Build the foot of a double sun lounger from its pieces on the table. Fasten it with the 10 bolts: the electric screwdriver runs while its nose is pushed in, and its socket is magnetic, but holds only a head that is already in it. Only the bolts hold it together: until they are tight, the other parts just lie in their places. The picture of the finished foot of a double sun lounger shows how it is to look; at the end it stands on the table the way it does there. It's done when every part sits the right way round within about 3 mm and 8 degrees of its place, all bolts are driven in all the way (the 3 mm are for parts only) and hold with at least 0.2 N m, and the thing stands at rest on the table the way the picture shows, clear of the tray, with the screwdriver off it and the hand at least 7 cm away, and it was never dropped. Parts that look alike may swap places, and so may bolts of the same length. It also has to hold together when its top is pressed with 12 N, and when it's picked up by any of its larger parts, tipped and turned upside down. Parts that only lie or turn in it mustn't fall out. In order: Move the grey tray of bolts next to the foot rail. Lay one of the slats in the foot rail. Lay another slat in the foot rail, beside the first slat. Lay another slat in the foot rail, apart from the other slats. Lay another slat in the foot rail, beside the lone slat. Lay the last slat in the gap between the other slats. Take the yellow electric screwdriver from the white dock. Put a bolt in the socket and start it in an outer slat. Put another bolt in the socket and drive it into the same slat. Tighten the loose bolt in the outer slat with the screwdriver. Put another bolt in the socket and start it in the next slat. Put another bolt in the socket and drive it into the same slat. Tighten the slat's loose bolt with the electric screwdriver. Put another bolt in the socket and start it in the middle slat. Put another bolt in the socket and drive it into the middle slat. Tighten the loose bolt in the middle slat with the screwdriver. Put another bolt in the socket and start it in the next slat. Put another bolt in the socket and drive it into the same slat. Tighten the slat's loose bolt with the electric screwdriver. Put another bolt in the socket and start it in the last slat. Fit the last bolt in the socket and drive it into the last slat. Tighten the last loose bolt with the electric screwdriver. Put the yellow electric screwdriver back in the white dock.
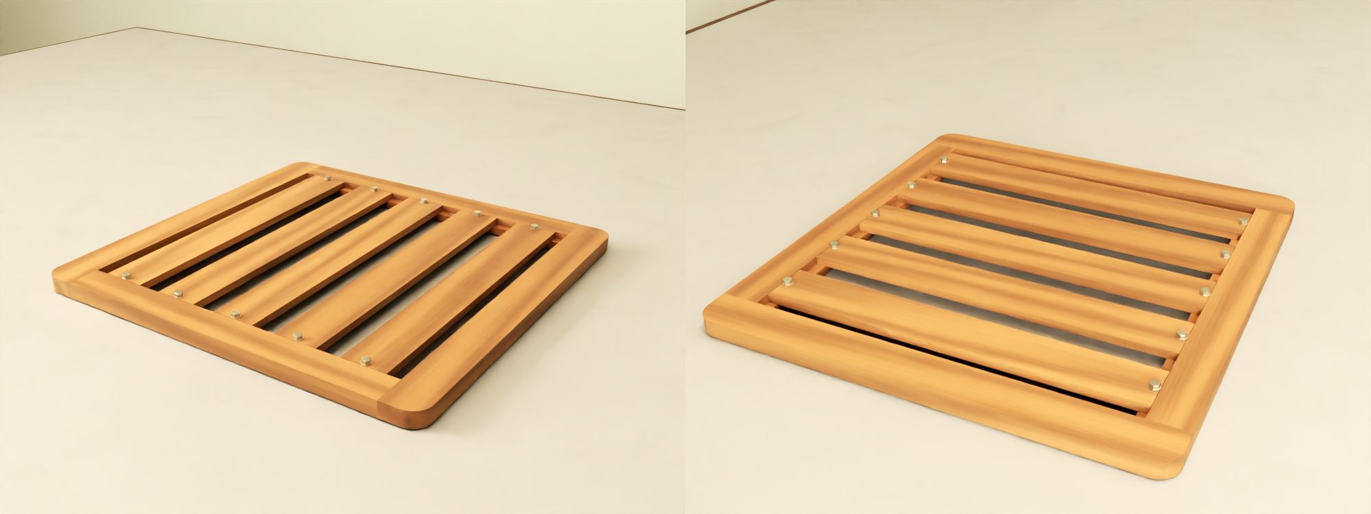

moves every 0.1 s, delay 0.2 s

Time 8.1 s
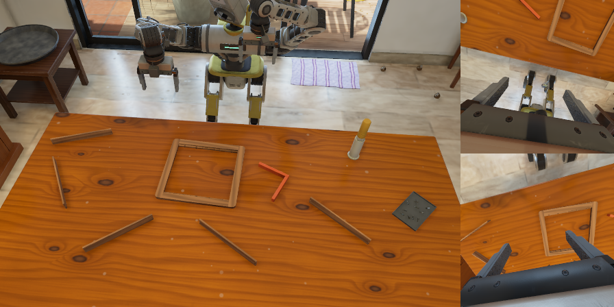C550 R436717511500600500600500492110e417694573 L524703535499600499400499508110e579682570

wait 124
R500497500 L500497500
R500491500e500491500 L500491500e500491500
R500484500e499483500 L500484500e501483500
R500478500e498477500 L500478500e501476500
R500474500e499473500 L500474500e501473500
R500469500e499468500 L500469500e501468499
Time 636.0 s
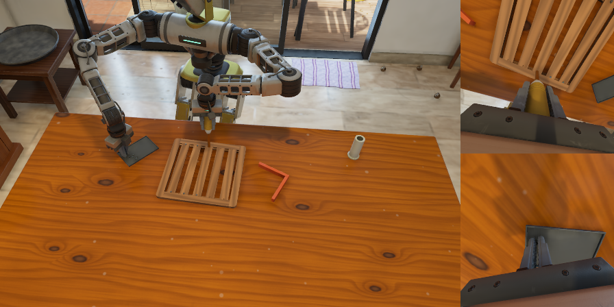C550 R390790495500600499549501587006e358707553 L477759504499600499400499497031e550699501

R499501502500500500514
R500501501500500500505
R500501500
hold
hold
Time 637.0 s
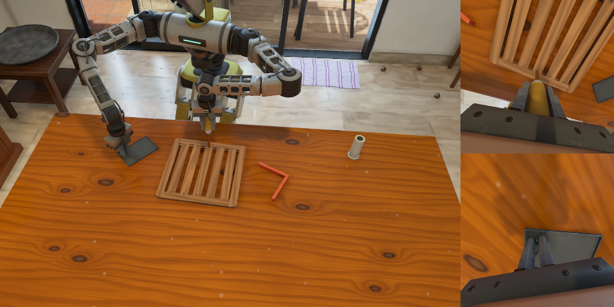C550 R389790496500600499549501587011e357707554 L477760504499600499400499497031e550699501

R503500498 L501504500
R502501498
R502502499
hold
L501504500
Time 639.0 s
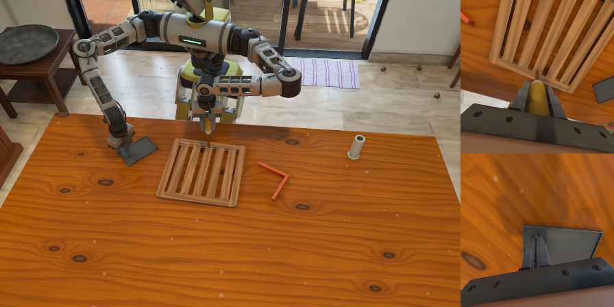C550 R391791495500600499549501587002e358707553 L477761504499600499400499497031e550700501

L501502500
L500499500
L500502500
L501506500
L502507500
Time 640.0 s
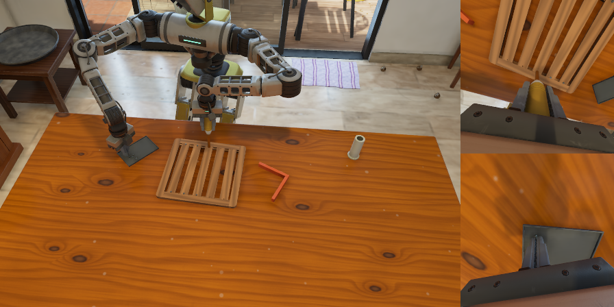C550 R391791495500600499549501587002e358707553 L477761504499600499400499497031e550700501

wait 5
R500499499 L501504500
R500496499 L501500500
R500491499500499500500 L502499498502500500500
R500485500500497499500 L503499495506500501500
R501484500500492497500 L505501490510500503500
R502486501500485495500 L507502486514500505500
R503491502499478494500 L508503483516500505500e510505505
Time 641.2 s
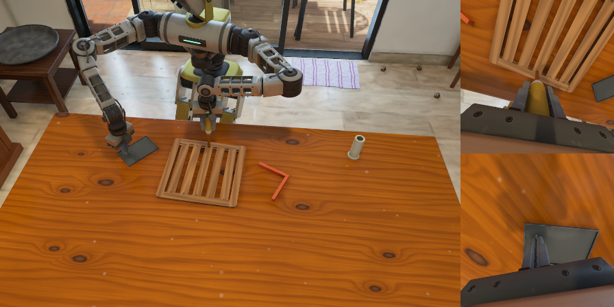C550 R391787495500600499547500588002e357705553 L478760502497600502400498497031e552700501

R504496501497473492500 L508503482517500505500
R504499501496471491500 L507504483516500505500
R503500501495471491500 L506505484515500506500
R503500501494471491500 L504502488511500505500
R503500501493470492500 L502497494
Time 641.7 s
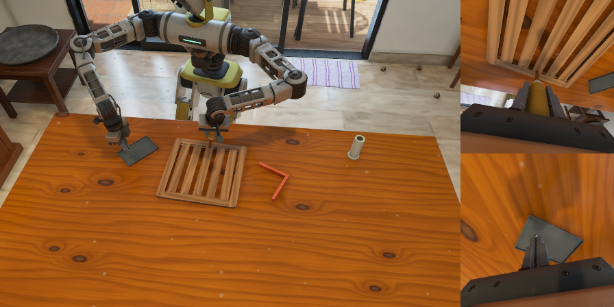C550 R393783496515599499503501600002e353706558 L482762493486593535401487494031e556705503

R503499502493470492500 L499491496
R504498502492471492500 L498486493498500499500
R503499501490471492500e496505507 L495485484496500498500
R503500501489471491500 L491487473493500497500
R504499502488471491500 L487490461490500496500
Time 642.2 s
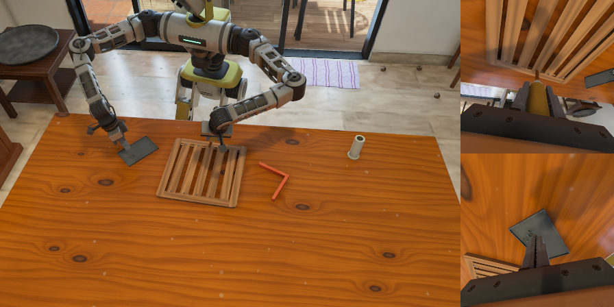C550 R395782496529596498457515589002e351710561 L482759490483590540401484493031e555705503

R503499502487472492500 L485493452487500495500
R504498501486472492500 L484493448486500495500
R503498501486473492500 L484495448486500495500
R503498501485474492500 L484495449486500495500
R503499502484474492500 L484495451486500495500e463490494
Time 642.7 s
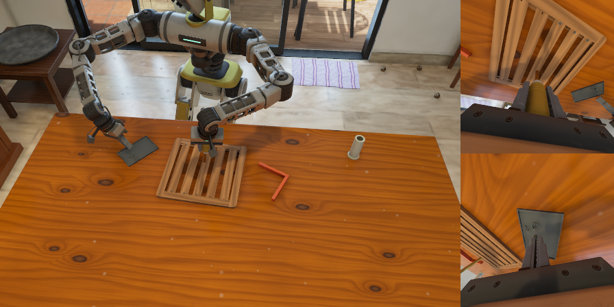C550 R396781497545589497423540550002e350714565 L476754469491597523400491496031e541700497

R504499502483474492500 L487497457488500496500
R503498501482474492500 L491502465490500497500
R503498502481475492500 L495506476493500498500
R503497501480476492500 L498506488496500499500
R503497502479477492500 L500504496
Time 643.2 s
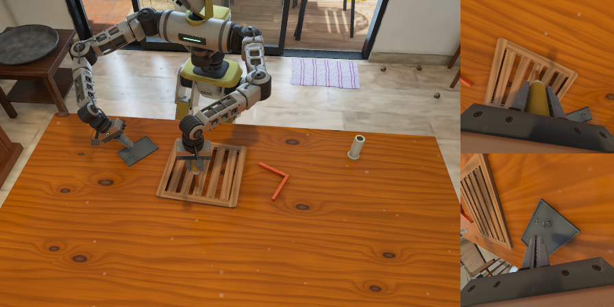C550 R398781498559580497420559496002e349719568 L469753445499600502400499497031e522697494

R503497502479478492500
R503498502478479493500 L500500500
R503498501477479493500
R503497501477480493500
R503497502477481492500
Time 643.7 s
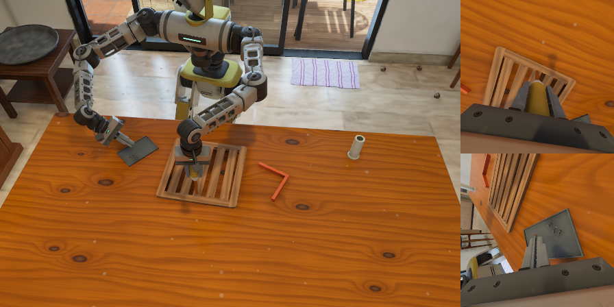C550 R400779499572569495441557443002e349725571 L469755442500600498400499497031e520698493

R503498502476481492500
R503498502474481493500
R503497501474483493500
R503497501476486493500
R502498501481489495500
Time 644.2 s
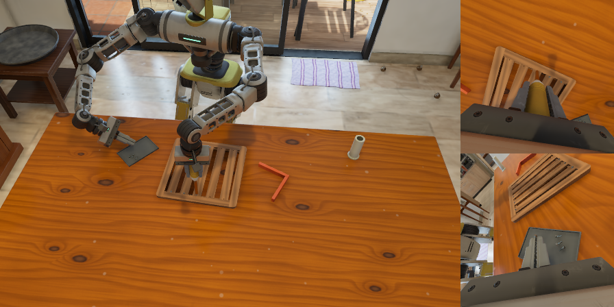C550 R401778500582556495475529408002e351731572 L469755442500600498400499497031e520698493

R501499501487492497500
R501499500493496498500
R501500501497498499500
hold
R500500500
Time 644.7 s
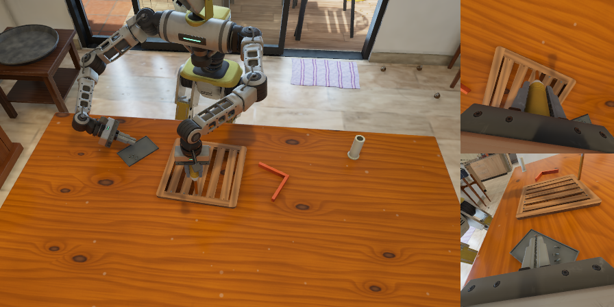C550 R402777500588547495494501400002e353734573 L469755442500600498400499497031e520698493

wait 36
L500500501
L499502501
L499503501
L500504502
L500504502
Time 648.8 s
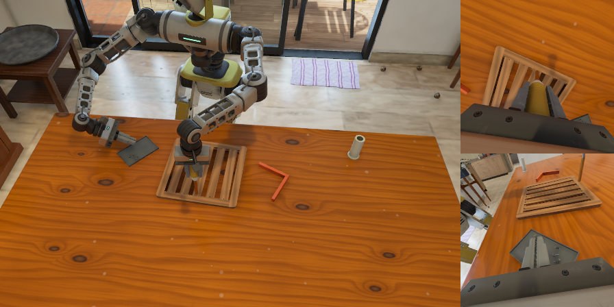C550 R402777500588547495494500400002e353734573 L469755442499600498400499497031e520698493

L500504502
L499504502
L500504501
L500503500
L500503500
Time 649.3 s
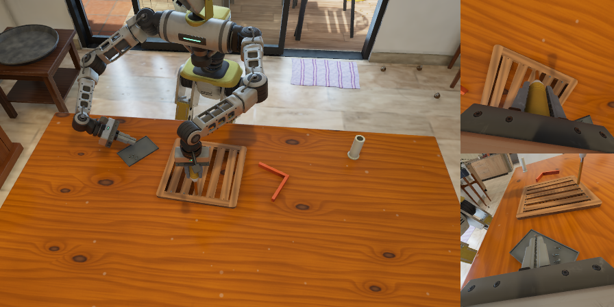C550 R402777500588547495494500400002e353734573 L468758443500600498400499497031e521700493

L500504500
L500505500
L501506500
L501507501
hold
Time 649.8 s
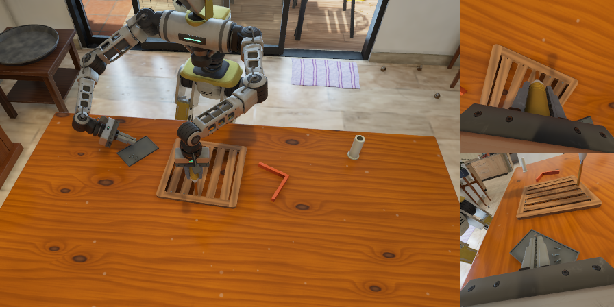C550 R402777500588547495494500400002e353734573 L468759443500600498400499497031e521700493

L501506500
L501506500
hold
L501505500
hold
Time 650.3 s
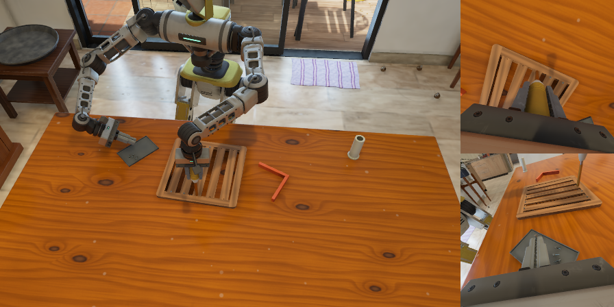C550 R402777500588547495494500400002e353734573 L468760443499600498400499497031e521701493

L501506500
hold
L501506501
hold
hold
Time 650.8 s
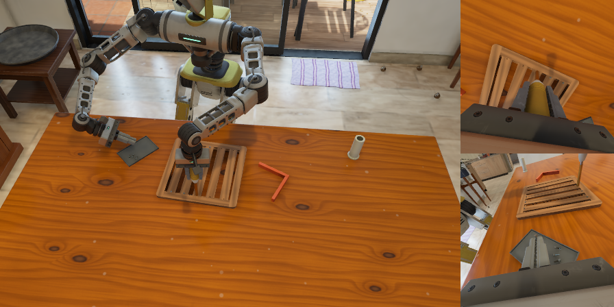C550 R402777500588547495494500400002e353734573 L468760443499600498400499497031e521701493

hold
L501506500
hold
L501506500
L501506500
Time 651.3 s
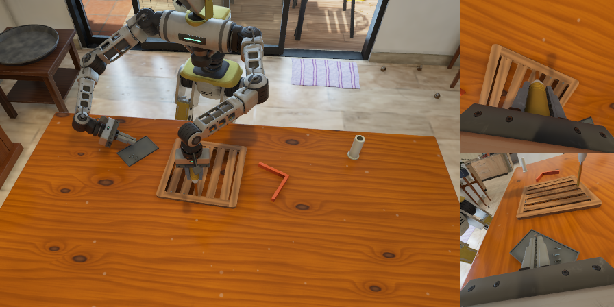C550 R402777500588547495494500400002e353734573 L468760443499600498400499497031e522701493

L501507500
hold
L501506500500500499500
hold
L501506500
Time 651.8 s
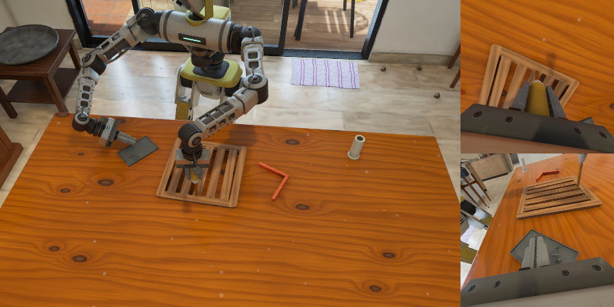C550 R402777500588547495494500400002e353734573 L468761443499600498400499497031e521701493

hold
L501507501
hold
hold
L501508500
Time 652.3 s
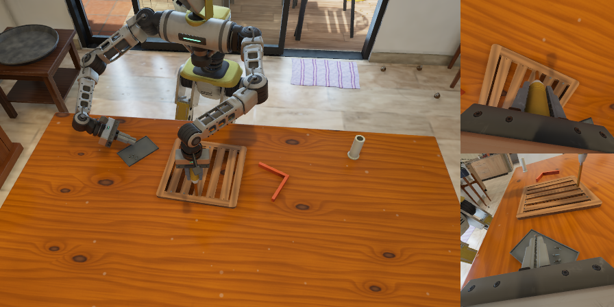C550 R402777500588547495494500400002e353734573 L468761443499600498400499497031e521701493

L501506500
L500502500
L500501500
L501506500
L501510501
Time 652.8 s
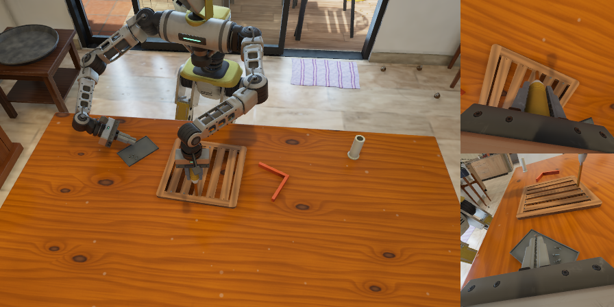C550 R402777500588547495494500400002e353734573 L468760443500600498400500497031e521701493

L501510501
L501509501
hold
hold
hold
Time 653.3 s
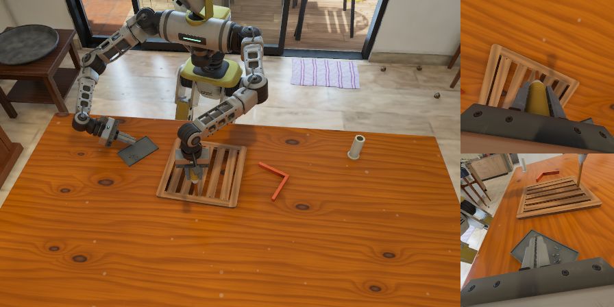C550 R402777500588547495494500400002e353734573 L468761443500600497400499497031e521701493

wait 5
L501507500
L501503500
L502500501501500501500
L505500500501500505500
L510501500501500510500
L515503500502500515500
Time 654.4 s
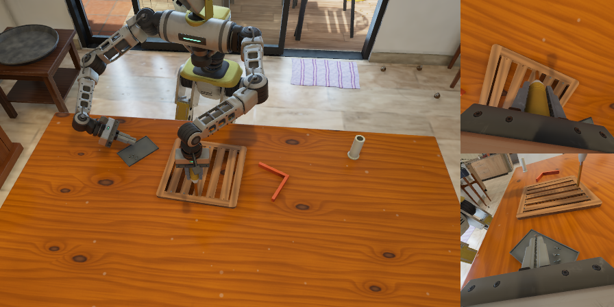C550 R402777500588547495494500400002e353735573 L468760443499600498400499497031e522701493

L518504500502500518500
L519505500502501518500
L518505500502501517500
L517505500502500516500
L514503500502500512500
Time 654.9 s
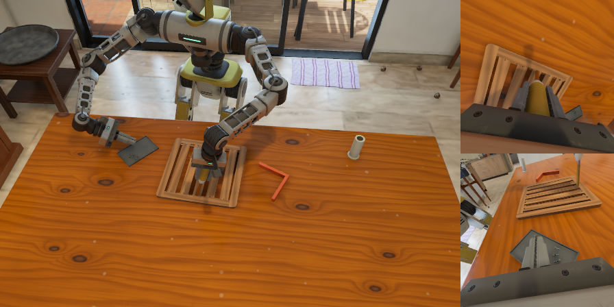C550 R402777500588547495494500400002e353734573 L476760443472596499404472497031e540705497

L508499500501500506500
L501493501
L496487502
L491484507
L484484514
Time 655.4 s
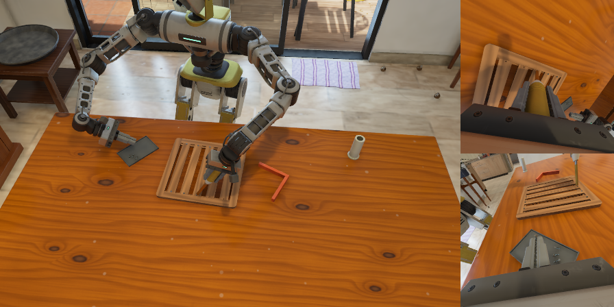C550 R402777500588547495494500400002e353734573 L481760443454589501411455496031e549709500

L476486522
L468488529500500501500
L464491533
L464492534501501502500e494494497
L465492534
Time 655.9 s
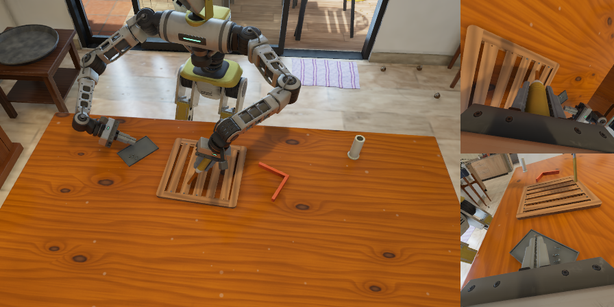C550 R402777500588547495494500400002e353734573 L471754452454589500411454496031e550707500

L466490534500500501500
L465491535500500501500
L464491535
L464491535500500501500
L464491533
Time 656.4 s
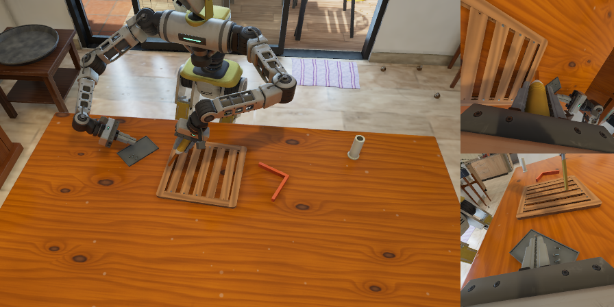C550 R402777500588547495494500400002e353734573 L452749470452588501412452496031e545704498

L465491533500500502500
L465490534e473491495
Re500500501 L466491532
L468495528501500501500
L473500521
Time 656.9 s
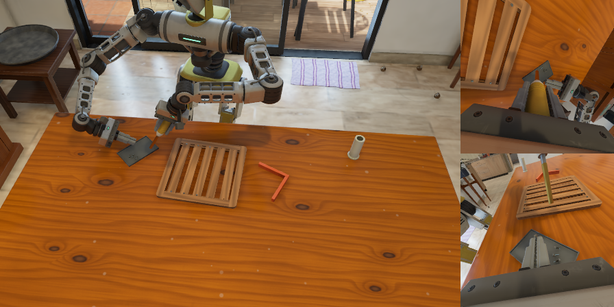C550 R402777500588547495494500400002e352735573 L433745488450587501413450496031e532701495

L479509513
L485508506
L492507502
L496504500
L499502500
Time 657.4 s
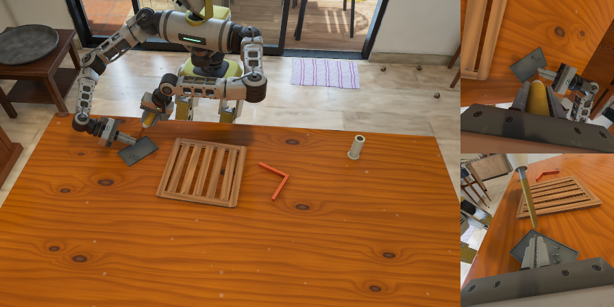C550 R402777500588547495494500400002e353735573 L419746497450586502414450496031e519699493

L500500500
hold
hold
hold
hold
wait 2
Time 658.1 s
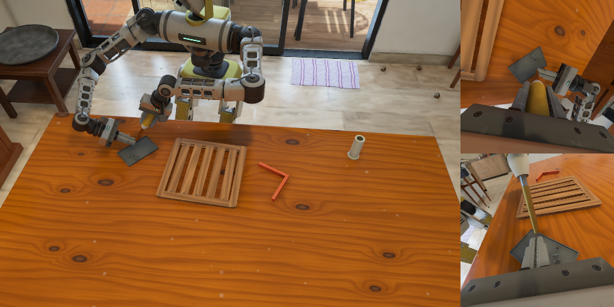C550 R402777500588547495494500400002e353734573 L418748497450586502414450496031e518700493

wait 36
L500500501
L500500502
L499500503
L499500502
R500499500 L499501501
L499502501
L499503501
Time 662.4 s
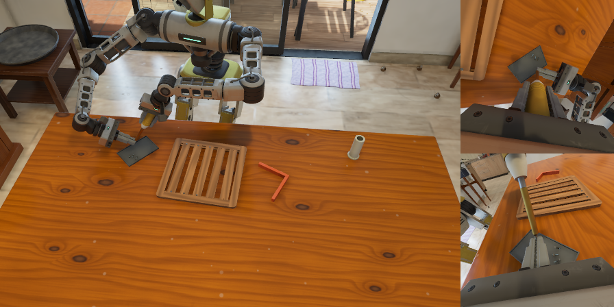C550 R402777500588547495494500400002e353734573 L418748498450586502414450496031e518700493

L498503501
L498503500
R501498500 L497502500
L497502500
R502498500500500502500 L497503500
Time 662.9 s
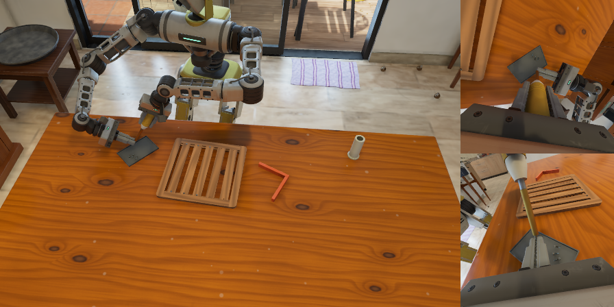C550 R401777500588548495494500400002e353734573 L417749498450586502414450496031e517701493

R501497499500500507500 L497504500
R501497499500500510500 L497504500
R501496500500500510500 L497504500
R502496500501500508500 L498505500
R502495499501500506500 L498506500499500500500
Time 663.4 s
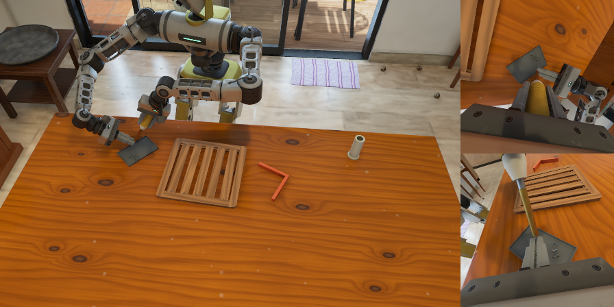C550 R401778500581558495493500400001e351732574 L416750498450586502414450496031e516701493

R502495500500499503500 L499504499
L501502500
L502499500
L502498500
L501498499
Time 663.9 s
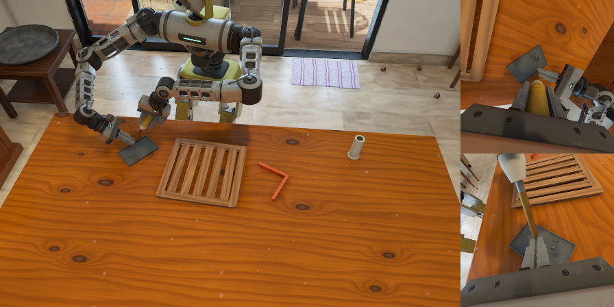C550 R401777500575566495494500400001e350729573 L416750499449586502414450496031e516701493

hold
hold
hold
hold
hold
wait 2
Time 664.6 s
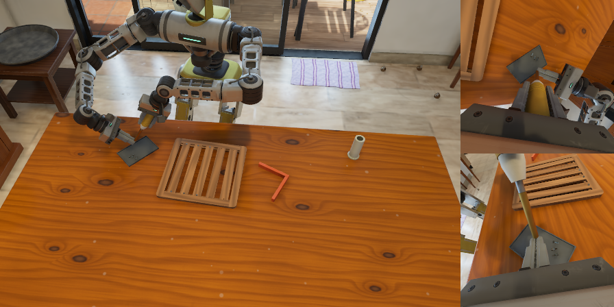C550 R401777500576565495494500400001e350729573 L417749499449586502414450496031e517701493

hold
hold
hold
hold
hold
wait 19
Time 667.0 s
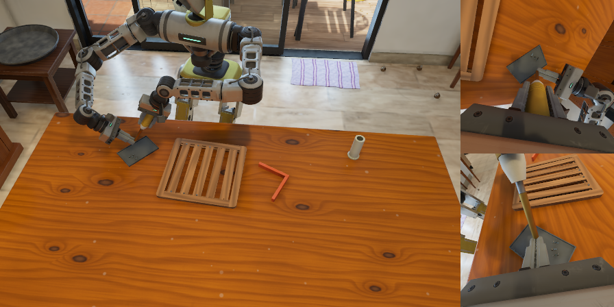C550 R401777500576565495494500400001e350729573 L417749499449586502414450496031e517701493

hold
hold
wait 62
R501500500500500500514
R501500500500500500508
hold
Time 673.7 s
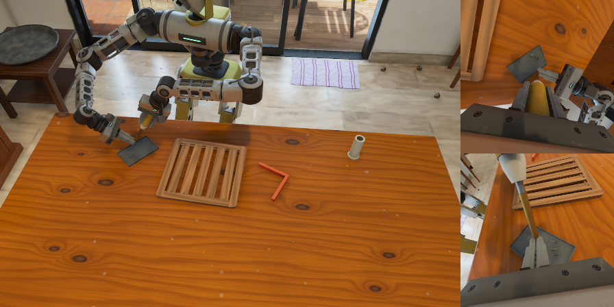C550 R401777500576565495494500400006e350729573 L417749499449586502414450496031e517701493

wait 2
R499500501500500500497
R498499501 L501498500
R495497501 L503495499
R492495500499499501500 L509491496
R490493498497498504500 L516487492500499498500
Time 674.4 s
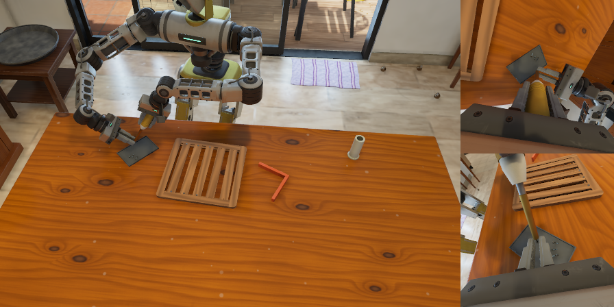C550 R401776500576565495494500400010e350729573 L416750499449586502414449496031e517701493

R493495496495494510504 L523488485499500495500
R497501494492489517500 L530493477499500493500
R501506491490486521500 L535498468499500492500
R503508489489484524500 L537501463500500491500
R504509489490482524503 L538501461500500490500
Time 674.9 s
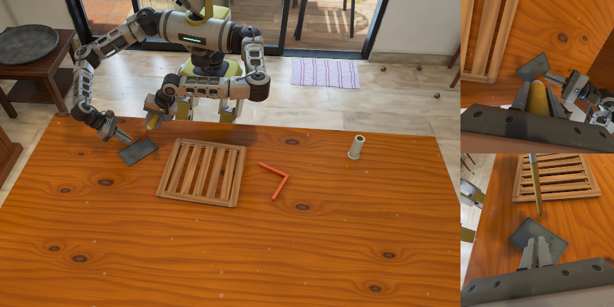C550 R398775498564577497507490401007e350725570 L428745491456590501410456497031e526698494

R505509490492481524500 L538501461499500490500
R504509490494480524500 L538500461498500490500
R503508489495479524500 L539500462499500490500
R502508490497481522500 L540501461499500490500
R503509492499484519500 L540502461499500490500
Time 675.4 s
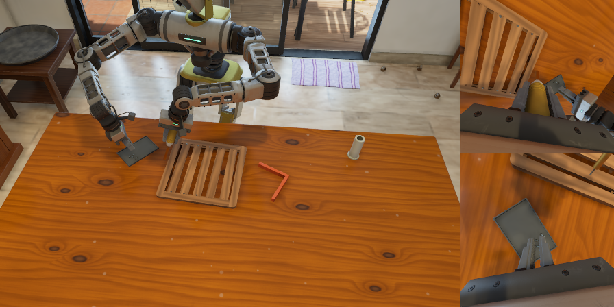C550 R400779493530595499542486410010e355721560 L447746472471596500404471497031e531697495

R502509495500489514500 L540502462499500490500
R501507497500494507500 L540501462499500490500
R500505499500497503500 L538502465498499491500
L534503469498499491500
L527507476499500493500
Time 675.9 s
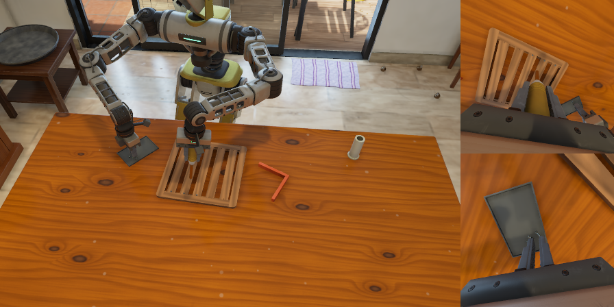C550 R401784489501600500565499424010e363719550 L468747452489599499401489497031e533696495

L517511483499500495500
L508513491
L503510496
L500506499
hold
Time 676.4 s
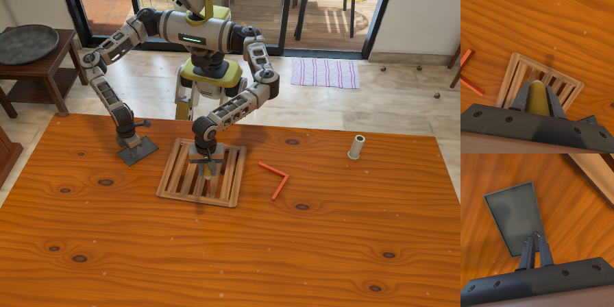C550 R401784489500600500566500425010e363719550 L481752440500600497400500497031e530697494

hold
hold
hold
hold
hold
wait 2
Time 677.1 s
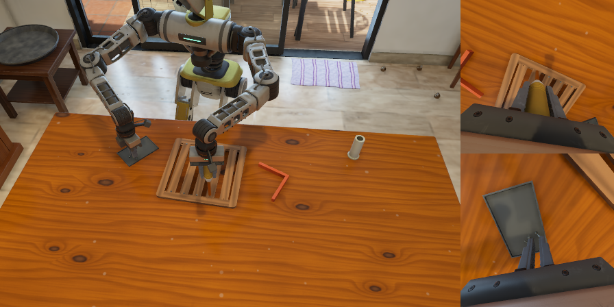C550 R401784489500600500566500425010e363719550 L481753440500600497400500497031e530698494

hold
hold
hold
hold
hold
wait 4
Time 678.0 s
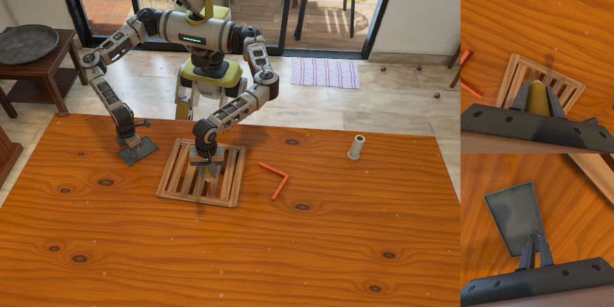C550 R401784489500600500566500425010e363719550 L481753440500600497400500497031e530698494

hold
hold
hold
hold
hold
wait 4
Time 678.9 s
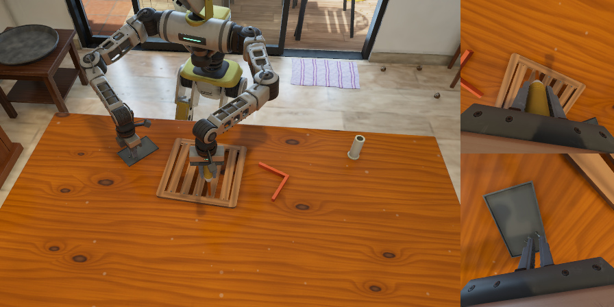C550 R401784489500600500566500425010e363719550 L481753440500600497400500497031e530698494

hold
hold
hold
hold
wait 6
L500500501
